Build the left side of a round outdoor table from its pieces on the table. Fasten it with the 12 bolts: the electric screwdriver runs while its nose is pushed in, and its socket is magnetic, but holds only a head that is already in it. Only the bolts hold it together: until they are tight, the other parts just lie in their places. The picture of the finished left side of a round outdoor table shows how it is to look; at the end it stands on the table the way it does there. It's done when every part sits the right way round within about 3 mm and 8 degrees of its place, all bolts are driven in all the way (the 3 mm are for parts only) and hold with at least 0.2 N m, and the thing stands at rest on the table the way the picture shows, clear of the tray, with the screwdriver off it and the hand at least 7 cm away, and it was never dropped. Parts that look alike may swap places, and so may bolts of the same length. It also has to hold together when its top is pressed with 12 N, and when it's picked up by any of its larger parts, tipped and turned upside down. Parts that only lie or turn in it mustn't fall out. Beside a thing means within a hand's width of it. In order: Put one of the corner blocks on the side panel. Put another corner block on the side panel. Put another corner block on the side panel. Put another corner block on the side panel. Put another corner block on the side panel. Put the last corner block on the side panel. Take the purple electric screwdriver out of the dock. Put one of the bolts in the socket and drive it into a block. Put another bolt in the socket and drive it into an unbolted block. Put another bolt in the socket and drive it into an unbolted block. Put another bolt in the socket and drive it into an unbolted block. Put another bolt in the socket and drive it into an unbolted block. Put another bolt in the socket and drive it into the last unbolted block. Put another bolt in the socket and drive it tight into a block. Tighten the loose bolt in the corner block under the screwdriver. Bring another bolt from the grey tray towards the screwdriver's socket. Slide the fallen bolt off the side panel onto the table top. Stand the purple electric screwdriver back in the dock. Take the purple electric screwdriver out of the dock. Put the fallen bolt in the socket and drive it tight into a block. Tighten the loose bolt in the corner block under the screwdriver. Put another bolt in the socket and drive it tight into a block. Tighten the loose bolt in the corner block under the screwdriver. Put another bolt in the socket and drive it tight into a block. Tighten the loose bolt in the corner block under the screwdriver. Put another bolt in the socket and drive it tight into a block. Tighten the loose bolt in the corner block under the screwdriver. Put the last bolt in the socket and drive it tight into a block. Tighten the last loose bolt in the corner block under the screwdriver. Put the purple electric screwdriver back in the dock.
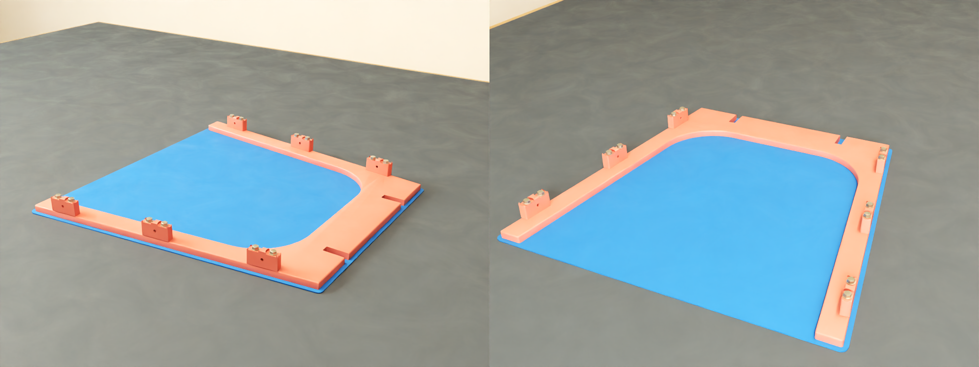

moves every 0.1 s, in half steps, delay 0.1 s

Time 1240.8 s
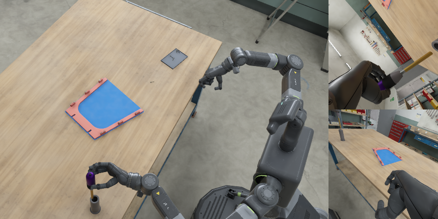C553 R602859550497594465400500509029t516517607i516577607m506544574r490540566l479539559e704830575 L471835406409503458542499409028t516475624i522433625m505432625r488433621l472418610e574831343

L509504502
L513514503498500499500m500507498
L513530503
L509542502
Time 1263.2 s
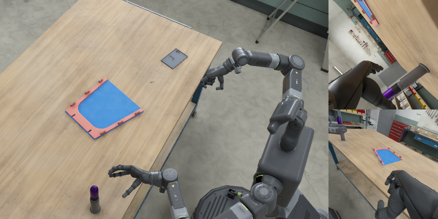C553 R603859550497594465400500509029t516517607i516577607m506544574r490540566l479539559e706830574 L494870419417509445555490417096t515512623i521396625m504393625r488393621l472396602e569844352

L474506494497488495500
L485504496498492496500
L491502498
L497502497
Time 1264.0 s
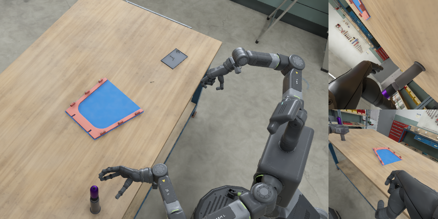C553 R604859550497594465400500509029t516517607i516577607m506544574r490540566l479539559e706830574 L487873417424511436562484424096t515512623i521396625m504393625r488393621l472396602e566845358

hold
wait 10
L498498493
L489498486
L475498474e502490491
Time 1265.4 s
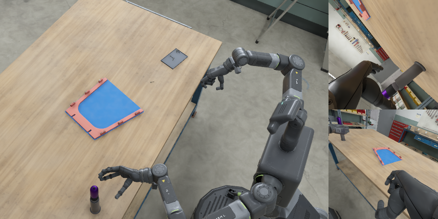C553 R604859550497594465400500509029t516517607i516577607m506544574r490540566l479539559e706830574 L486873417424511436562484423096t515512623i521396625m504393625r488393621l472396602e566845358

L461498463
L454498458
L453498459
L453496459
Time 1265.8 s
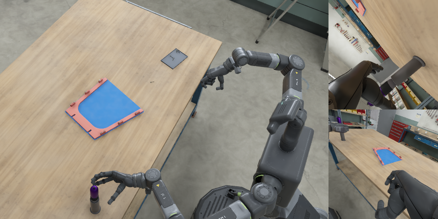C553 R604859550497594465400500509029t516517607i516577607m506544574r490540566l479539559e706830574 L479873410424511436562484423096t515512623i521396625m504393625r488393621l472396602e567843356

L453496456
L454496455
L454498455
L460498460
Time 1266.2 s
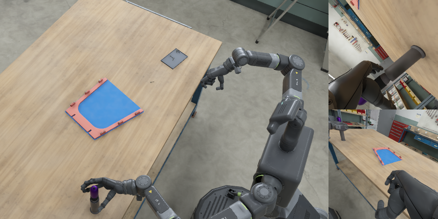C553 R604859550497594465400500509029t516517607i516577607m506544574r490540566l479539559e706830574 L469873402424511436562484423096t515512623i521396625m504393625r488393621l472396602e567843354

L467498468
L476498478e499492502
L486498486
L492498491
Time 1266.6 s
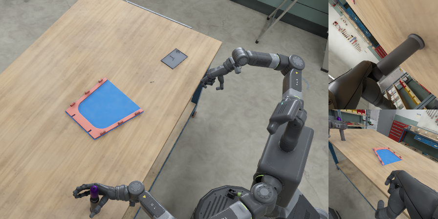C553 R604858550497594465400500509029t516517607i516577607m506544574r490540566l479539559e706830574 L462873396424511436562484423096t515512623i521396625m504393625r488393621l472396602e567843354

L497500495
L497498497
hold
hold
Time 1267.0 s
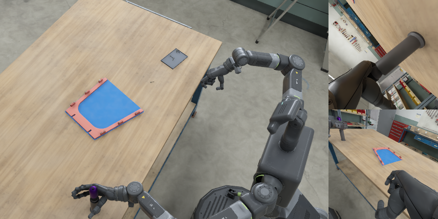C553 R604859550497594465400500509029t516517607i516577607m506544574r490540566l479539559e706830574 L462873395424511436562484423096t515512623i521396625m504393625r488393621l472396602e567842354

L500498497
hold
hold
hold
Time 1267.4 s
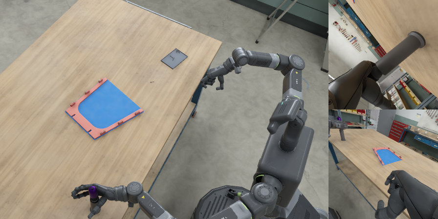C553 R604859550497594465400500509029t516517607i516577607m506544574r490540566l479539559e706830574 L461873395424511436562484423096t515512623i521396625m504393625r488393621l472396602e567842354

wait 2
Lt502496501i500509502m500503500
Lt508480503i500540497m500523498r500514502l500503502
Lt514449498i499563471m501559475r501551491l502527507
Lt516434483i500551444m501560452r502568462l506560492
Lt511444477i499521444m501540444r502552439l506564461
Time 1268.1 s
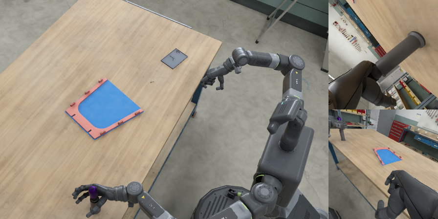C553 R604859550497594465400500509029t516517607i516577607m506544574r490540566l479539559e706830574 L461873395424511436562484423048t522492626i521437622m504420622r488411623l473402606e567842354

Lt505473483i500500468r502522450l504539447
Lt502490491i500497487m500502486l500509459
Lt500497497i500497488m500500490r500499488l499498484
Lt501494496i500495488m501499489r500497487l499494484
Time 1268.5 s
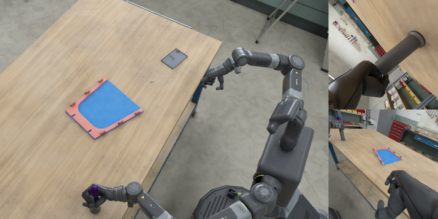C553 R603859550497594465400500509029t516517607i516577607m506544574r490540566l479539559e706830574 L461873395424511436562484423000t533442608i520462575m505461576r490466572l478466571e567842355

Lt500496496i501495487m501499488r500497486l499494481
L506492499t500494495i501493487m501498487r500496485l500494482
L506480499t500498498i501493486m500497486r500495485l500492481
L506462499t500498499i501492486m500496486r500494484l500492481
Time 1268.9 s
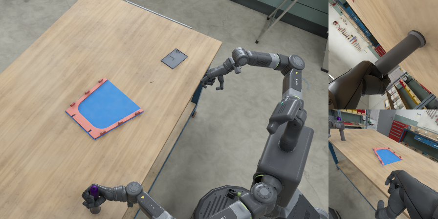C553 R603859550497594465400500509029t516517607i516577607m506544574r490540566l479539559e706830574 L461873395424511436563484424000t535439604i520463573m506463574r490467571l478467569e567842355

L504438501t500498499m500496485r500493483l500492480
L502420501i501492486m500495484r499492483
L503410500i500492485m500494484r499492482l500492480
L503408500m500494484
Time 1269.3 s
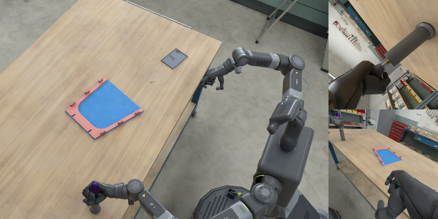C553 R604858549497594465400500509029t516517607i516577607m506544574r490540566l479539559e706830574 L461863395424511436562484423000t535438603i520463572m505463573r491467570l479468568e568839353

L503408500501500498500i500492485r500492482l500492479
L502414501m500494483r500492481e499464502
L502430501l500492479
L500448500i501492485m500494483l500492479
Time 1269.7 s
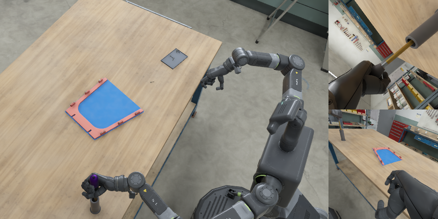C553 R604859550497594465400500509029t516517607i516577607m506544574r490540566l479539559e706830574 L461846395424511436562484423000t535438603i520464572m505464573r491468569l479469568e568833352

L502468501m500494482r500492481
L502478501l500491479
L502486501r499492480l500491478
L503490500
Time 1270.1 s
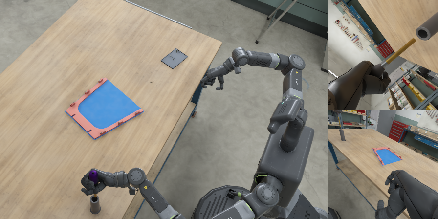C553 R603859550497594465400500509029t516517607i516577607m506544574r490540566l479539559e706830574 L461839395424511436562484423000t535439603i520465571m505465572r491469569l479470567e568830352

Li500492485
Lm500493482r500491480l499491478
hold
hold
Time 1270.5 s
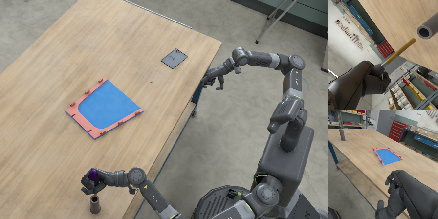C553 R604859550497594465400500509029t516517607i516577607m506544574r490540566l479539559e706830574 L461838395424511436562484423000t535439604i520465571m506465571r491469568l479470567e568830352

Ll500490478
Lt499497499r499491480
Li500491486
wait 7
Ll500490478
hold
hold
hold
Li500491487
hold
hold
Ll499490478
hold
Lm499492483
hold
Lr500491479
hold
Li500490487
hold
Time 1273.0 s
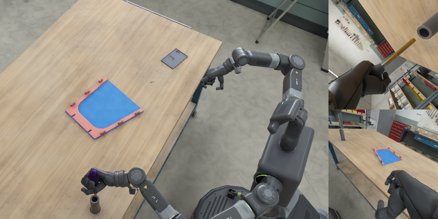C553 R604859550497594465400500509029t516517607i516577607m506544574r490540566l479539559e706830574 L461838395424511436562484423000t535439604i519465571m505466571r491470568l479471566e568830352

Ll499490479
hold
Lr500490480
hold
Lm500492483
hold
hold
hold
Lr499490480
hold
hold
hold
hold
hold
hold
Li501490488
hold
hold
hold
hold
hold
Lr499490481
hold
hold
hold
hold
Lm500492484
hold
hold
Ll498491479
hold
hold
Li500491487l499490479
hold
hold
hold
hold
Ll499490479
Lm499492483
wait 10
Ll500490479
hold
hold
Lr500490481
Lm500492484
Ll499490479
hold
hold
hold
hold
hold
Lr499490481
hold
hold
hold
R503498500500502500500t501503499i500498500 L504496501
R500504500500506500500t502509499i501492500 L509496508503502500500
R500510500503514500500t501513499i501488500 L519496518506504499500
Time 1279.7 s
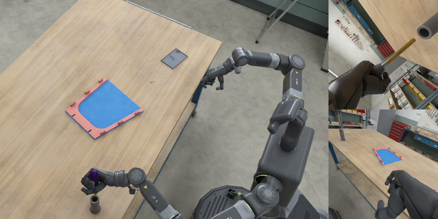C553 R604859550497594465400500510028t516517607i516577607m506544574r490540566l479539559e706830574 L461838395424511436562484423000t535439604i520465571m505466571r491470568l479471566e568830352

R497524500503524500500t501510500i501488500 L533496532510508498500
R495534503503534500500i501488500 L547498544513510497500
R492546504504546498500t500502500i500495500 L561500558517512498500
R492552504507554498500t500504500i501495500 L571502571520514498500
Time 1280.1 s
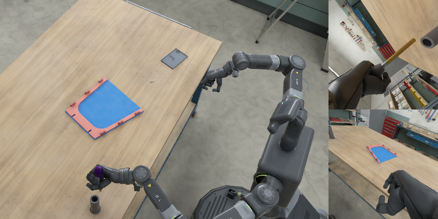C553 R602863550493594467403501524009t517529606i518563608m506544574r490540566l479539559e707830574 L467838401421515441558488420000t535439604i520465571m505466571r491470568l479471566e569830351

R490556502507560498500t500506500 L578504579523516498500e502502494
R489556501507562498500t500499499i501494498m500500499 L579504580523516498500
R487556503506562499500t501505496i502489495m500500497r500501498l500500498 L580504583523516498500
R487552500506560499500t502512492i503485491r500500497 L580500586523516498500
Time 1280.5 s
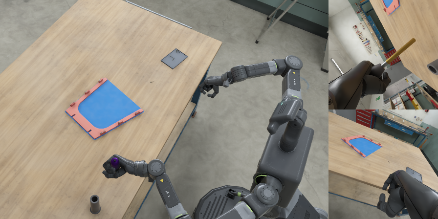C553 R600875551484596476420501559002t517534606i519558608m506544574r490540566l479539559e703833575 L481840417415523452549499413000t535439604i520465571m505466571r491470568l479471566e569831349

R489548501506554499500i502488493m500500497r500500497l501500497e432514507 L581504584523518498500e490504518
R487542503506548499500t499497503i498508504m500500502r500500502l500500502 L580506583521516499500
R489532504506538499500t499498502i498508504r500500502l500500502 L578506582520516498500
R493524502504528498500t499498503m500500503 L577506583521516496500l499490480
